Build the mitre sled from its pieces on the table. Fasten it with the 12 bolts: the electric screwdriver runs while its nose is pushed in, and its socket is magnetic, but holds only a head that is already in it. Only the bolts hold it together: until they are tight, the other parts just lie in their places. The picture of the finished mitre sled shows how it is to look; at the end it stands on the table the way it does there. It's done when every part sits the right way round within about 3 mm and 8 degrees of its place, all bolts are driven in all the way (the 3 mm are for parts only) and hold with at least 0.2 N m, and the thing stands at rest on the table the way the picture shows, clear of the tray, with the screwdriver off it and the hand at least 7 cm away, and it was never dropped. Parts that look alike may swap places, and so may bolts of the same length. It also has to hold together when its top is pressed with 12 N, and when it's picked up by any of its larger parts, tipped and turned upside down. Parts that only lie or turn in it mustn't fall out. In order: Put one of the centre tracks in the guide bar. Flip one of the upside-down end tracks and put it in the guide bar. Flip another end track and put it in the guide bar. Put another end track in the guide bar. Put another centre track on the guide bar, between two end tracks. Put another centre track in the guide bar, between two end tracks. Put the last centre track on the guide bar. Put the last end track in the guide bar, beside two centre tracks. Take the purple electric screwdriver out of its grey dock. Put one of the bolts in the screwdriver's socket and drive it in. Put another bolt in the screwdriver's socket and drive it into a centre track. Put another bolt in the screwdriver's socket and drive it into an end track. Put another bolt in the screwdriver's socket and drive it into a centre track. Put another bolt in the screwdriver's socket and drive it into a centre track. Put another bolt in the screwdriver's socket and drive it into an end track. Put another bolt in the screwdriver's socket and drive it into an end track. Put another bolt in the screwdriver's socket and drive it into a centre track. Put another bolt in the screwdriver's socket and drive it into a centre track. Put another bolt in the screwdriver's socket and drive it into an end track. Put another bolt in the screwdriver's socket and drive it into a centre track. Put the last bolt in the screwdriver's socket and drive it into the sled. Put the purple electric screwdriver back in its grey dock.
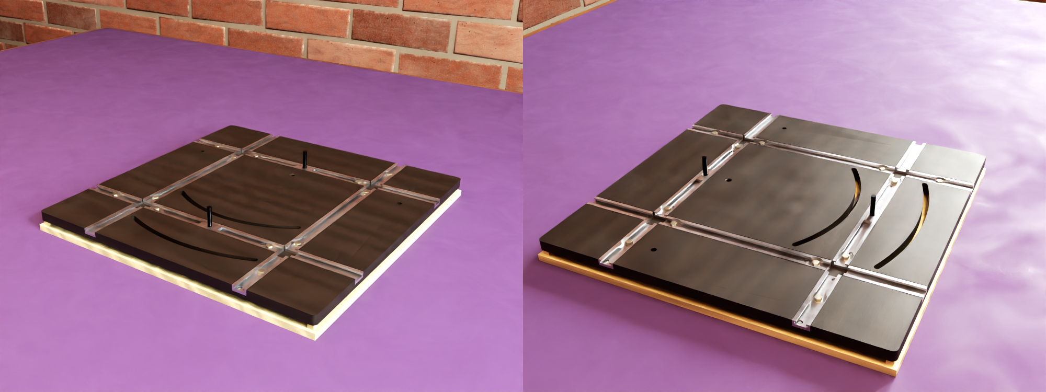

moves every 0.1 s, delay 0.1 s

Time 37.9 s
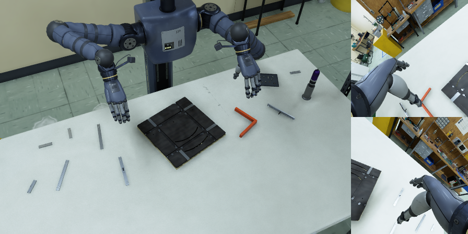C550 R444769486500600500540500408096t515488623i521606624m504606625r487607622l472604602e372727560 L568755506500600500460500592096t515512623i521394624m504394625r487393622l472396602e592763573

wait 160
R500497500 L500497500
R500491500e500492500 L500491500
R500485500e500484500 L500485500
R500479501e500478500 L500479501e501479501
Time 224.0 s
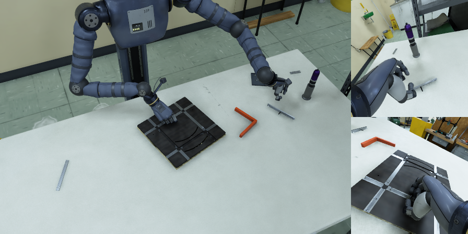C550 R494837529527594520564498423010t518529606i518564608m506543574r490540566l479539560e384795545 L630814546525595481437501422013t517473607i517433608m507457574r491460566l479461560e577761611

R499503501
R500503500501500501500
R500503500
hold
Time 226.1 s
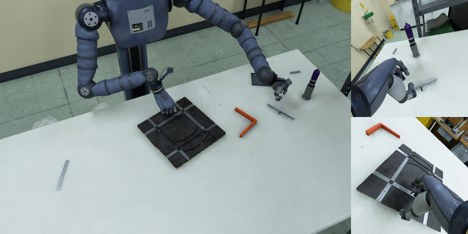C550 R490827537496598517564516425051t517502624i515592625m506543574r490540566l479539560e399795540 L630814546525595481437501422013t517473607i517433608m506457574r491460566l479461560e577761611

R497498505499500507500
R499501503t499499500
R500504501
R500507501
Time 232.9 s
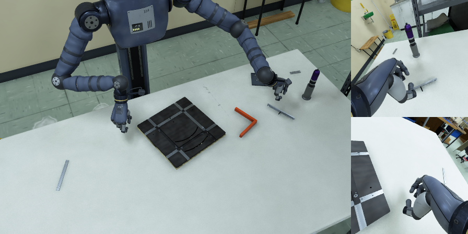C550 R439824503517598508471512405012t517528606i518566607m506543574r490540566l479539559e361787549 L630814546525595481437501422013t517473607i517433608m506457574r491460566l479461560e577761611

R470501479497518499500
R470500479497518499500
R469500479497518499500e491495503
R469501479497518499500
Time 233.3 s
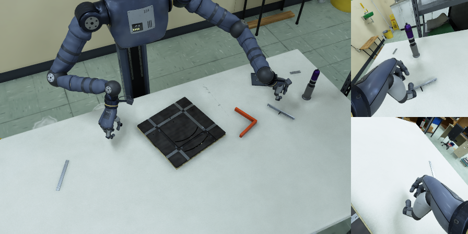C550 R426824494520598499447510416013t517527606i518566607m506543574r490540566l479539560e357785551 L630814546525595481437501422013t517473607i517433608m506457574r491460566l479461560e577761611

R470500479497518499500
R470500479497518500500
R470500479497518500500
R470500478497518500500e500499497
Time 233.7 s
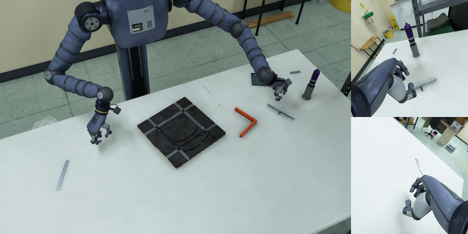C550 R413824484519598489426507433013t517527606i518566607m506543574r490540566l479539560e356784552 L630814546525595481437501422013t517473607i517433608m506457574r491460566l479461560e577761611

R470500477497518500500
R471500477497518501500
R471500479497519501500
R471500479497519501500e506501492
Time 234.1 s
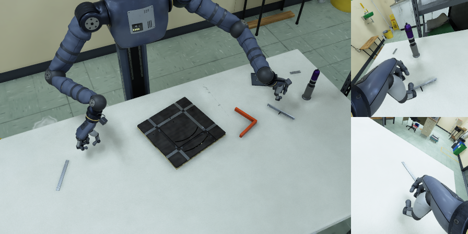C550 R400824474515597480411505456013t517527606i518566607m506543574r490540566l479539560e358785550 L630814546525595481437501422013t517473607i517433608m506457574r491460566l479461560e577761611

R471500479497518501500
R470500479497518501500
R471501480497518501500
R472504481498518502500
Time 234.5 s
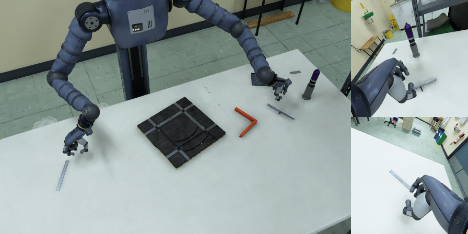C550 R386824464508596473402503482013t517527606i518566607m506543574r490540566l479539560e361785546 L630814546525595481437501422013t517473607i517433608m506457574r491460566l479461560e577761611

R474509482498517502500
R478513485498514502500e509499489
R485516489498509501500
R491516494499505501500
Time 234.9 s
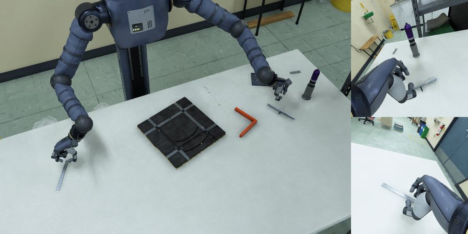C550 R376829457499595470400500505013t517527606i518566607m506543574r490540566l479539560e365785542 L630814546525595481437501422013t517473607i517433608m506457574r491460566l479461560e577761611

R497513498
R500507500
hold
hold
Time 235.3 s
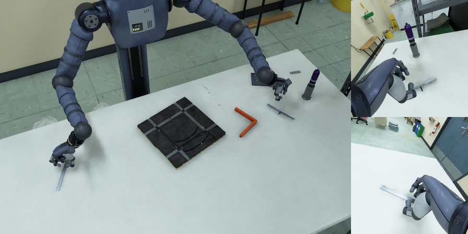C550 R374833456498595469400500507013t517527606i518566607m506543574r490540566l479539560e367786542 L630814546525595481437501422013t517473607i517433608m506457574r491460566l479461560e577761611

hold
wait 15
R499501498
R499502496
R498504492500500502500
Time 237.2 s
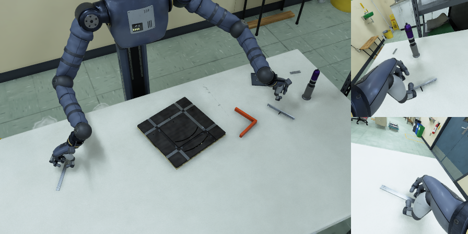C550 R374834455497595469400500507013t517527606i518566607m506543574r490540566l479539560e367786541 L630814546525595481437501422013t517473607i517433608m506457574r491460566l479461560e577761611

R496507487500500504500
R496510486500500504500
R496513488500500503500
R497513492500500502500
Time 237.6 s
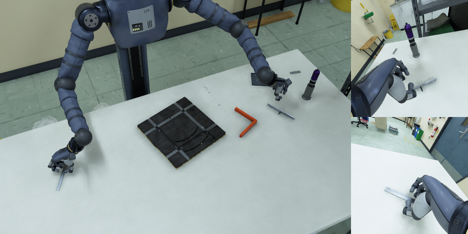C550 R372838450492595470400494507013t517527606i518566607m506543574r490540566l479539560e371786537 L630814546525595481437501422013t517473607i517433608m506457574r491460566l479461560e577761611

R498512497
R500508499
R500506500
hold
